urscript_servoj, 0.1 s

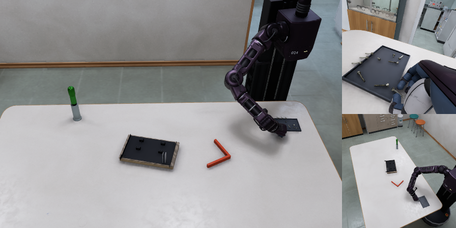R joints 38 52 -70 85 111 -61 -56, 346 -165 3, -45 11 -88, 24 97 0, 2, tips 15 29 91, 15 50 92, 5 37 62, -8 34 56, -18 33 50. Torso joints 686. Base. Camera 1550 -1028 1328, -73 17 -66, 22 97 1
servoj([0.6636, 0.9133, -1.2288, 1.4917, 1.9335, -1.0705, -0.9789])
rq_move(247)
set_thumb([0.015, 0.029, 0.091])
set_index([0.015, 0.050, 0.092])
set_middle([0.005, 0.037, 0.062])
set_ring([-0.008, 0.034, 0.056])
set_little([-0.018, 0.033, 0.050])
set_torso([0.686])
set_base([0.000, 0.000, 0.0000])

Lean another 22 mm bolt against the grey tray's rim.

servoj([0.6697, 0.9233, -1.2264, 1.5129, 1.9313, -1.0749, -0.9722])
rq_move(249)
set_little([-0.017, 0.033, 0.050])
